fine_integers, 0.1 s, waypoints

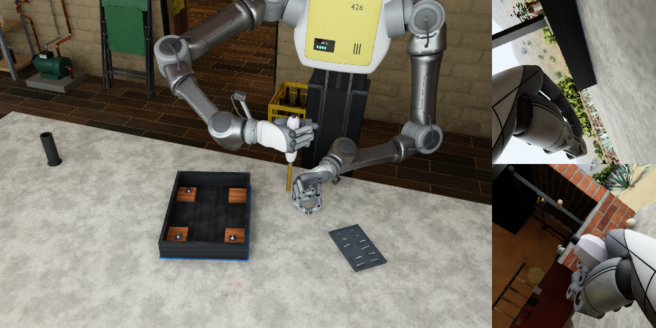R 560 14 335, -64 77 4, 77 64 3, 0, tips 23 65 114, 22 44 70, 6 43 70, -10 39 65. L 593 25 76, 92 26 -28, -28 96 -4, 0, tips 19 -45 122, 20 -56 123, 7 -48 70, -11 -45 62. Base. Camera 1455 127 863, -77 -25 -59, -32 95 0
55973,1435,33483,-6451,-14318,-7188,0,2271,6493,11444,2186,4352,7022,557,4279,6977,-1038,3912,6460,59304,2502,7597,-2936,18320,1612,0,1881,-4543,12220,2028,-5609,12332,690,-4813,7026,-1102,-4532,6216,0,0,0

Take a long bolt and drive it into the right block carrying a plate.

55822,4235,33755,-5985,-14612,-6539,0,2404,6890,11107,2204,5036,6318,552,5071,6397,-1062,4674,5752,60210,2619,7453,-2769,18168,1550,0,1916,-4893,12056,2063,-5325,12207,679,-4723,7120,-1102,-4535,6256,0,80,2
